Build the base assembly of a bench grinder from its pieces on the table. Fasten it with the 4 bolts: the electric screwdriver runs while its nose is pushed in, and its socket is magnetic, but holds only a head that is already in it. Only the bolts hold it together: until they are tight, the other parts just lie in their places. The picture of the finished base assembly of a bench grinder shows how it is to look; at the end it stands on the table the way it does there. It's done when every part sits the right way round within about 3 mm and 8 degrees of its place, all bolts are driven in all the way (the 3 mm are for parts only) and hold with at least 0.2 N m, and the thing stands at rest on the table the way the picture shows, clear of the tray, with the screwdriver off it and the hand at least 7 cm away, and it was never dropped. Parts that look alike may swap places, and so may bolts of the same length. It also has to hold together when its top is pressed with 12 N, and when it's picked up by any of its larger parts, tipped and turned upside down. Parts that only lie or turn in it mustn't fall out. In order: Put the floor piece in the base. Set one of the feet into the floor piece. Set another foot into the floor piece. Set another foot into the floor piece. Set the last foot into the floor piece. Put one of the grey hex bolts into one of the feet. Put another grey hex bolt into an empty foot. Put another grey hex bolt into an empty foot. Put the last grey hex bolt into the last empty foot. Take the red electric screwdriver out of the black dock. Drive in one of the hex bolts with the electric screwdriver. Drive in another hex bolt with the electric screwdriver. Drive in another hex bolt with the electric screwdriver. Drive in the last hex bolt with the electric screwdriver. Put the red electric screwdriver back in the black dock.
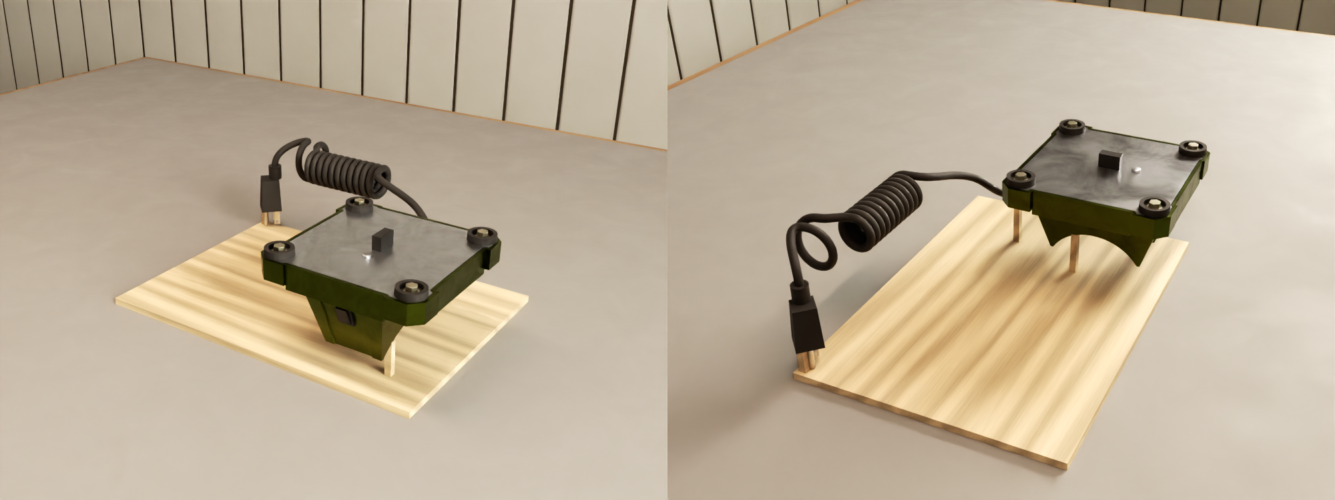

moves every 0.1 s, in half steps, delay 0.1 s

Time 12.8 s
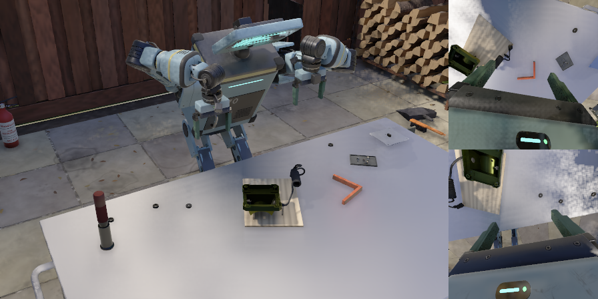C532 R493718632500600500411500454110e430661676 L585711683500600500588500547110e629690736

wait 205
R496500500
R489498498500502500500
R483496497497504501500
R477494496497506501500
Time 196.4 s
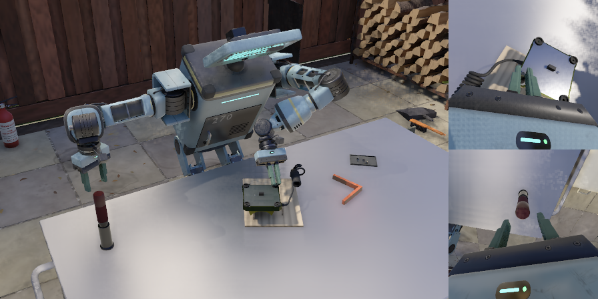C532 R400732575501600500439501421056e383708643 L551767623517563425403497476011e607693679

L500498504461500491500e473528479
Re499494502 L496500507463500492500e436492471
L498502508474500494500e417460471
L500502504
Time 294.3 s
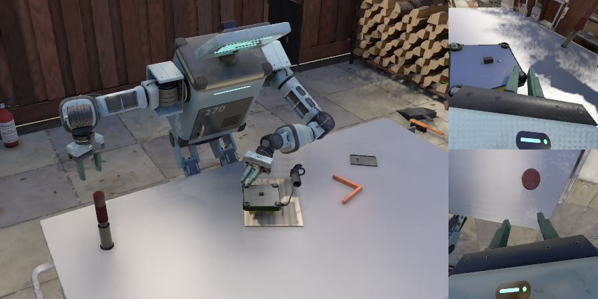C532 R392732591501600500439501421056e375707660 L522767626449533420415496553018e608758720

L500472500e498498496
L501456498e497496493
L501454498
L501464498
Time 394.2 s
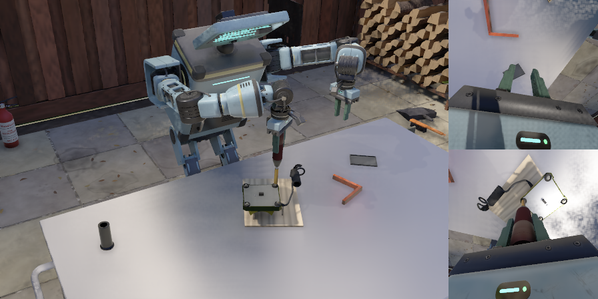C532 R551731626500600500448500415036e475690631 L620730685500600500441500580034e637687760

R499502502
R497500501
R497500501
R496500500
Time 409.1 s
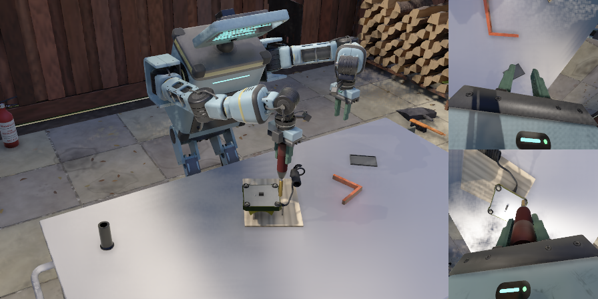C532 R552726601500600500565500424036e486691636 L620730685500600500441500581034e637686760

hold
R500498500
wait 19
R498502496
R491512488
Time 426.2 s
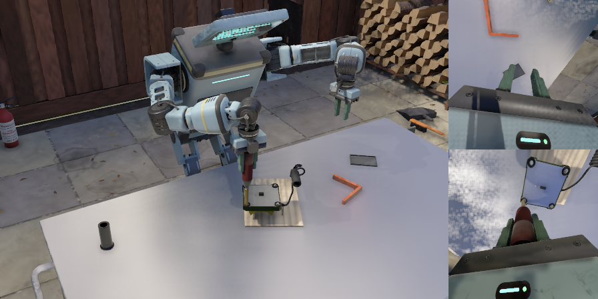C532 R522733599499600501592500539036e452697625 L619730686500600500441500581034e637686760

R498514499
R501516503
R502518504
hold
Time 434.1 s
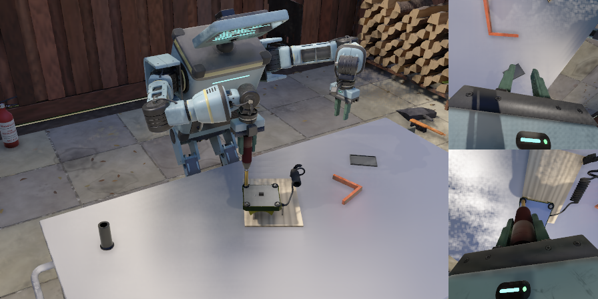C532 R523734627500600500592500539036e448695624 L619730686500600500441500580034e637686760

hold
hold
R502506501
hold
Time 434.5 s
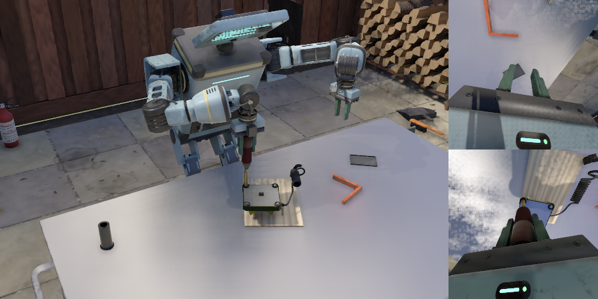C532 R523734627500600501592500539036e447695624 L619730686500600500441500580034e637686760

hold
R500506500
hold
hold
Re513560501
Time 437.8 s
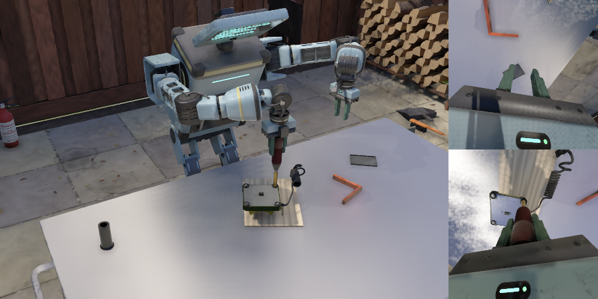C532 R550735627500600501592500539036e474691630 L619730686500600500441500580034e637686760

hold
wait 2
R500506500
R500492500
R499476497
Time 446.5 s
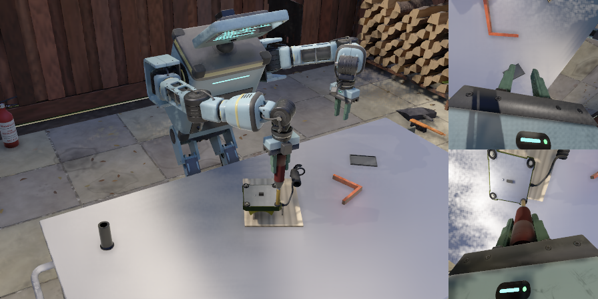C532 R549734599500600501592499539036e482691634 L619730686500600500441500580034e637687760

R478470498500502500500
R444466492499508502500e443480478
R417470488501512503500
R403484487502514501500
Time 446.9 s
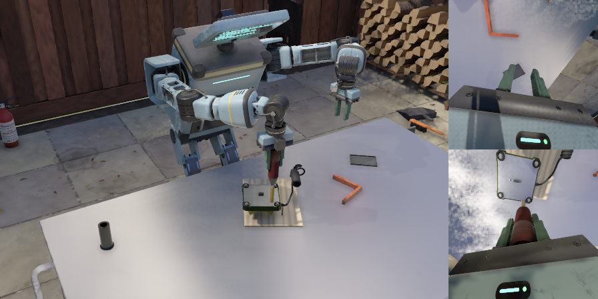C532 R539729597500600500594500534036e470688629 L620730685500600500441500581034e637686760

R403496487502514501500e399502475
R404496485500512500500 Le499498497
R403494487500512500500e406504490
R403484487499514497500
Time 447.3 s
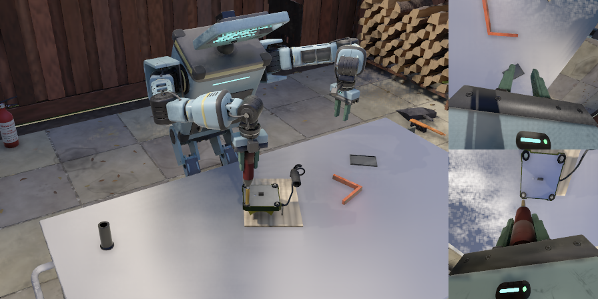C532 R520728594500600500597500526036e454688625 L620729685500600500441500580034e638688760

R398506488503514502500
R403492487500512500500
R404496489500512500500e417500511
R404498489500514500500
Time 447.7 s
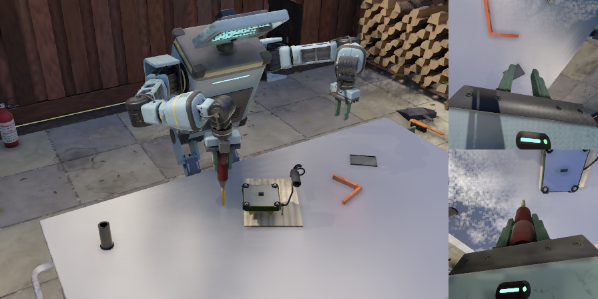C532 R498728591500600500599500516036e434690625 L620730685500600500441500581034e637686760

R402496488500514500500
R402500486502512501500
R403498484502512501500
R405500488500514500500e435500527
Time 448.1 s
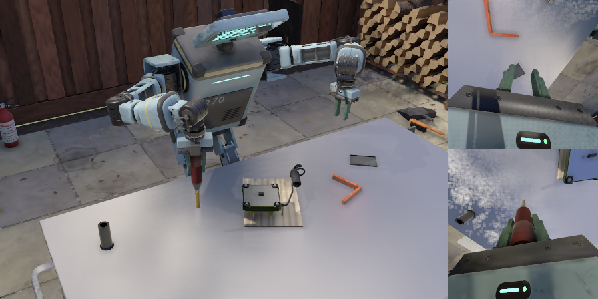C532 R474728587500600501600500505036e413692630 L619730685500600500441500580034e637686760

R406500490500514500500
R406498490500512500500
R402498488500514500500
R403494487500514500500
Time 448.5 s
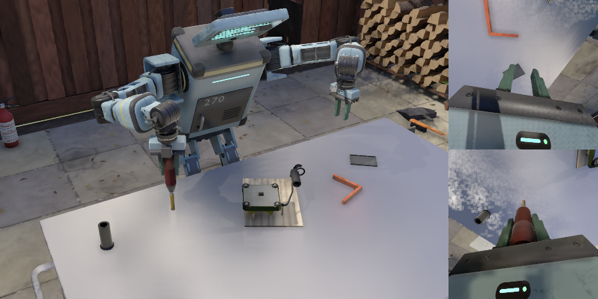C532 R456728585501600501600499496036e402692635 L619730685500600500441500580034e637686760

R403494487499512502500
R404494485499512502500
R404496485500514500500
R404498485500514500500
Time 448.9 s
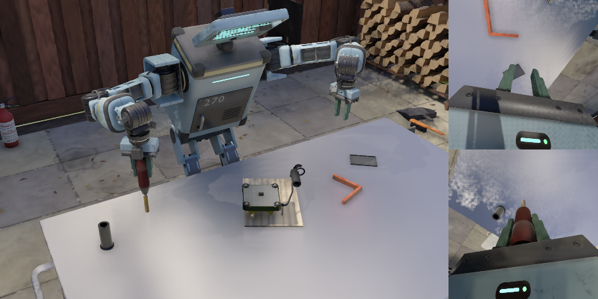C532 R434727582501600501599500486036e393694642 L619730685500600500441500580034e637686760

R404498485500514500500
R407496489500514500500
R412498492499512502500
R426500491499510502500
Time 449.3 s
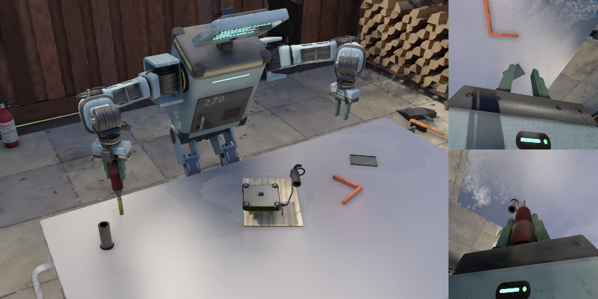C532 R413727579501600501597499475036e387695647 L619730685500600500441500580034e637686760

R445504491500508500500
R464508495
R479510497
R491504499
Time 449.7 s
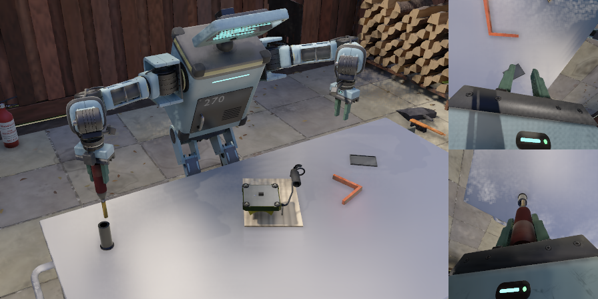C532 R402729577501600501596499471036e384695649 L619730685500600500441500580034e637686760

hold
hold
hold
R500498500
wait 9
R500498500
R497510493
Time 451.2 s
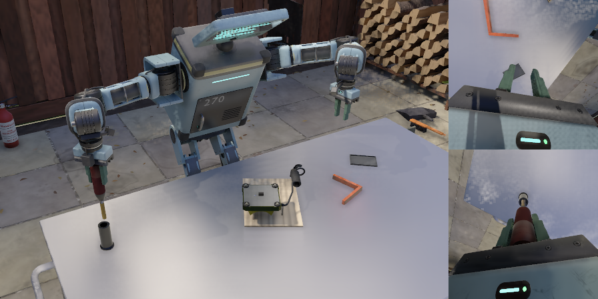C532 R401730577501600501596499471036e384695649 L619730685500600500441500580034e637686760

R494528487
R494552490501500503500
R498568496
R499572502
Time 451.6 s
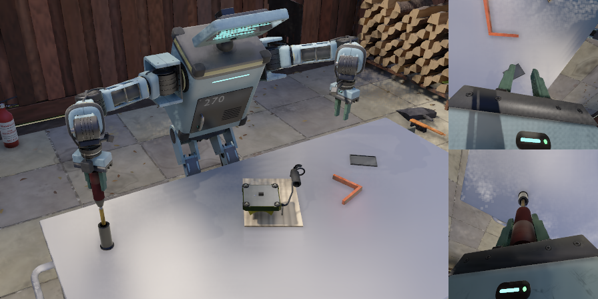C532 R401739575500600501596500471036e384698649 L619730685500600500441500580034e637686760

R501568503
R500552500
R498536499
R500524500
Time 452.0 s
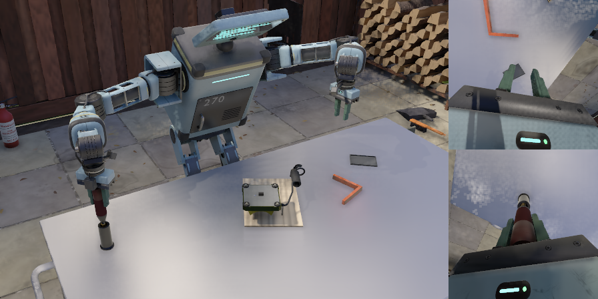C532 R400752575500600501596500471036e383701650 L619730685500600500441500580034e637686760

R501518503
R502512501
R500506500
R500502500
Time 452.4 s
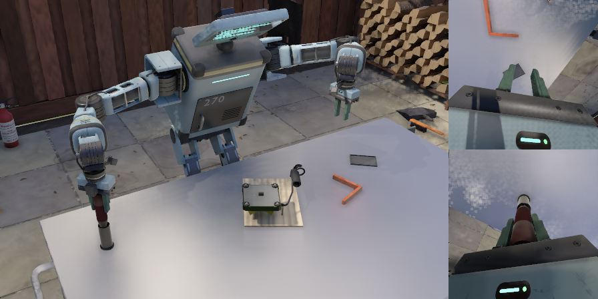C532 R400756575500600501596500471036e383701650 L619730685500600500441500580034e637686760

R500500500
hold
hold
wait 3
R500500500500500500520
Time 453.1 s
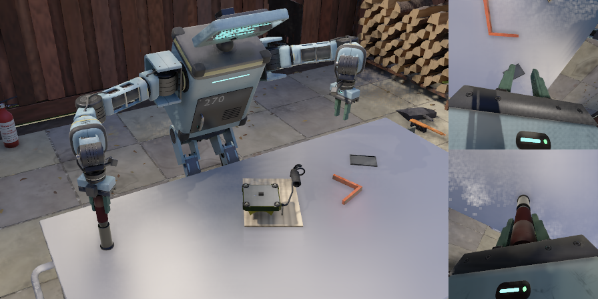C532 R401757575500600501596500471036e383702650 L619730685500600500441500580034e637686760

hold
hold
hold
hold
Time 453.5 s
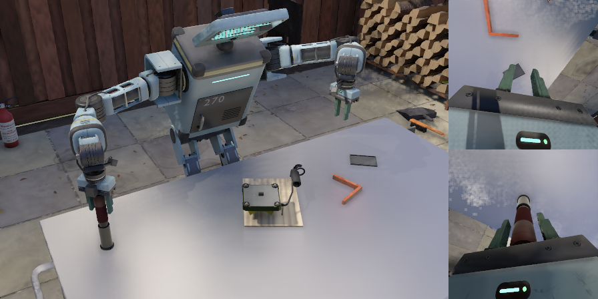C532 R401757575500600501596500471056e383702650 L619730685500600500441500580034e637686760

hold
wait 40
R500490500
R500468500
R500442500
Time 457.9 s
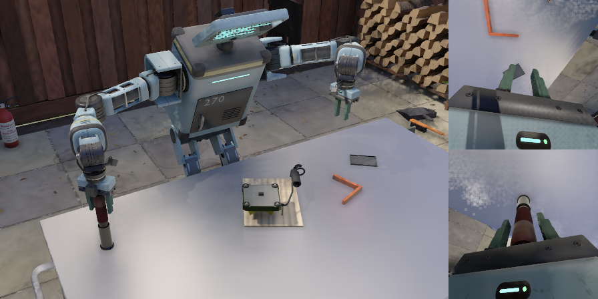C532 R401756575500600501596500471056e383701650 L619730685500600500441500580034e637686760

R500422500
R501414498
R501414498e511476490
R501428498
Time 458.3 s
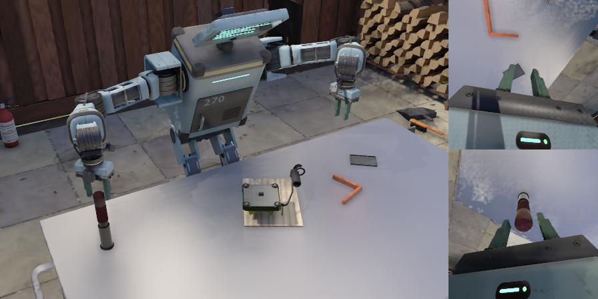C532 R401741575500600501596500471056e384698649 L619730686500600500441500580034e637686760

R501448498
R500472500
hold
R500498500
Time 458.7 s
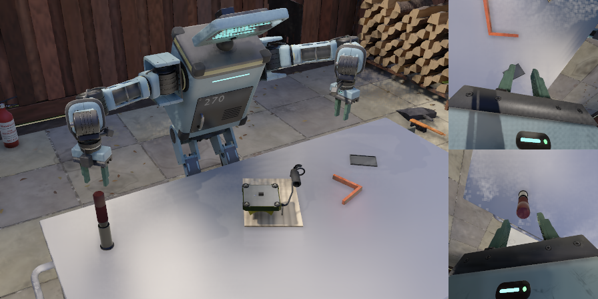C532 R401729575500600501596500471056e386695647 L620730686500600500441500580034e637686760

hold
hold
hold
hold
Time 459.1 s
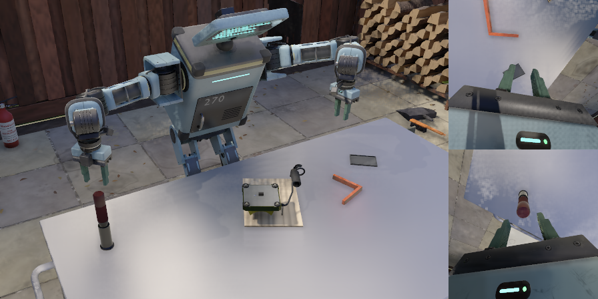C532 R401728575500600501596500471056e386695647 L619730685500600500441500581034e637686760

hold
hold
hold
hold
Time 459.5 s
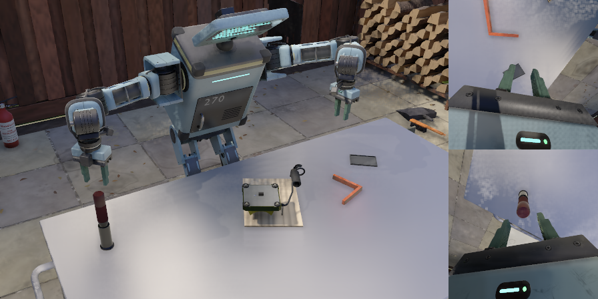C532 R401728575500600501596500471056e386695647 L619730685500600500441500580034e637686760

done
